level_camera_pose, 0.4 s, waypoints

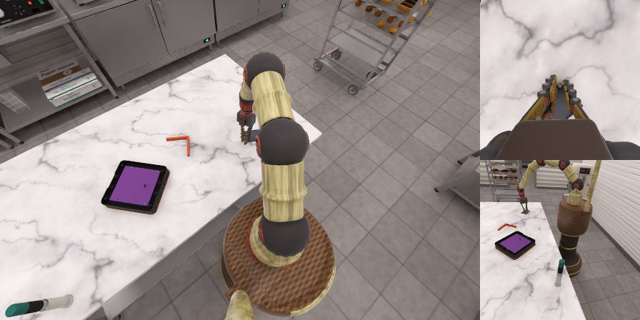R 30 976 670, -3 97 -24, -83 11 54, 14. Base. Camera 1004, 0 88 48, 100 0 0
R508744418497597476417511554014 B500500500

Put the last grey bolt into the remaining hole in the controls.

R509743419511599503417508556014
